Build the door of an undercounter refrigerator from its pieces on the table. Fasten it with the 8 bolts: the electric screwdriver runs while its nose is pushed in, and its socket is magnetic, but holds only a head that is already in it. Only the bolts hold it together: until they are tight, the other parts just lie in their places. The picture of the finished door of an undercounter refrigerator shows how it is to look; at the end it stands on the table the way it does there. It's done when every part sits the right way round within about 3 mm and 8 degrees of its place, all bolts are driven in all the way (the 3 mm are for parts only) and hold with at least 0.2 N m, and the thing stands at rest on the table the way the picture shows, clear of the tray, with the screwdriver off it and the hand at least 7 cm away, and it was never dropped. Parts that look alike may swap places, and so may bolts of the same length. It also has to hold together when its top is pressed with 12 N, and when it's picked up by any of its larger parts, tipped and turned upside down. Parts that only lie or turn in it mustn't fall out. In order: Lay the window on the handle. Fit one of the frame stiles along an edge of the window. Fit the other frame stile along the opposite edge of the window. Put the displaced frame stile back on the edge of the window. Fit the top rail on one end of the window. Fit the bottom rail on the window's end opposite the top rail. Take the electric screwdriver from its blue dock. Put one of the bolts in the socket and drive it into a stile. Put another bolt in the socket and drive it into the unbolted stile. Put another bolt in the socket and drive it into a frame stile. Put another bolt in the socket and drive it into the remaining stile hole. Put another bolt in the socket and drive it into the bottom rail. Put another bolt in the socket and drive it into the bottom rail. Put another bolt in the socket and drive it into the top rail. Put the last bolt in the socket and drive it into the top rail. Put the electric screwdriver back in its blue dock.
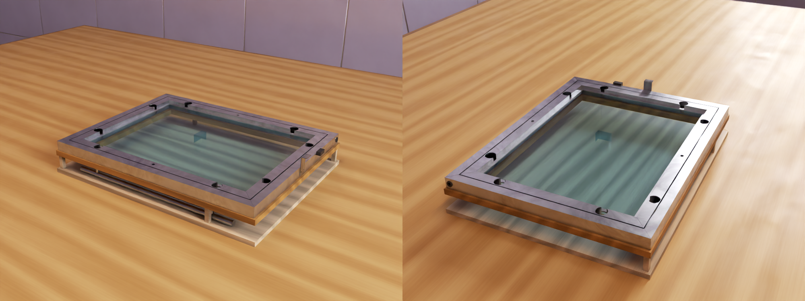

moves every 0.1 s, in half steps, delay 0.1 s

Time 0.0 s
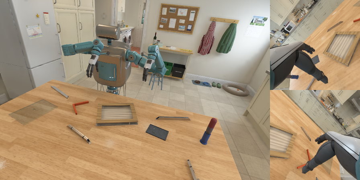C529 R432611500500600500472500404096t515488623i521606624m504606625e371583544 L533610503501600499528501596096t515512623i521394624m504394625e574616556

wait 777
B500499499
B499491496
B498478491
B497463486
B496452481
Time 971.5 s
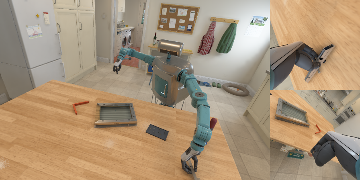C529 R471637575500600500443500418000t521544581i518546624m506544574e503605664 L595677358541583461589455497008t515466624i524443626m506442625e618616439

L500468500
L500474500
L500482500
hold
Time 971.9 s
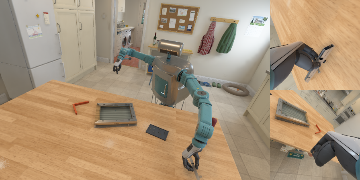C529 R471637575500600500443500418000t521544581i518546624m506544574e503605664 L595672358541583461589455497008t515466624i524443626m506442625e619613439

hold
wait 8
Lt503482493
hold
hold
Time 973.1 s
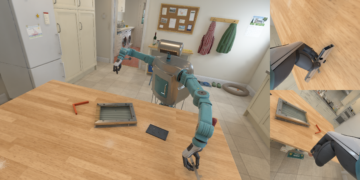C529 R471637575500600500443500418000t521544581i518546624m506544574e503605664 L595672358541583461589455497008t515466624i524443626m506442625e619613439

hold
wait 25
Lt502482494
hold
hold
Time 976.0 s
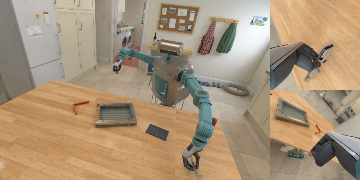C529 R471637575500600500443500418000t521544581i518546624m506544574e503605664 L595672358541583461589455497009t515466624i524443625m506442625e619613439

hold
Lt502481493
hold
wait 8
L493498504
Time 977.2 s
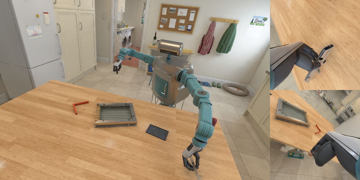C529 R471637575500600500443500418000t521544581i518546624m506544574e503605664 L595672358541583461589455497009t515466624i524443625m506442625e619613439

L482498509500502500500
L465500520500506500500
L448502530500508500500
L438500547500510500500
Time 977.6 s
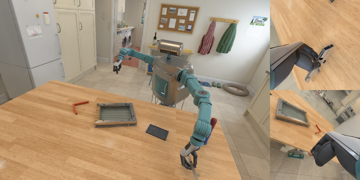C529 R471637575500600500443500418000t521544581i518546624m506544574e503605664 L588672362539583460589455494009t515466624i524443625m506442625e621612439

L437498561500510500500
L446500576500510500500t503481493
L455502588501510502500
L463500597501510502500
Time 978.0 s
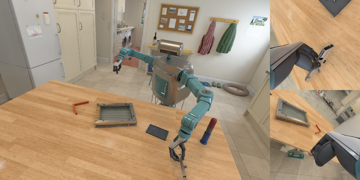C529 R471637575500600500443500418000t521544581i518546624m506544574e503605664 L577672375537582457588455489008t515466624i524443625m506442625e630611439

L467498599500508500500e538492505
L472500599500508500500
L476504599503508501500
L483504600503508501500
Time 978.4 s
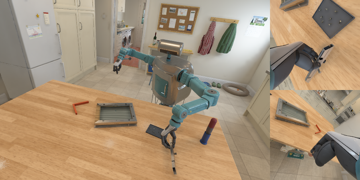C529 R471637575500600500443500418000t521544581i518546624m506544574e503605664 L570672395534582454588455484008t515466624i524443625m506442625e637610440

L490500601502506499500
L495498606502506499500
L496500607502506499500
L495502606500506500500
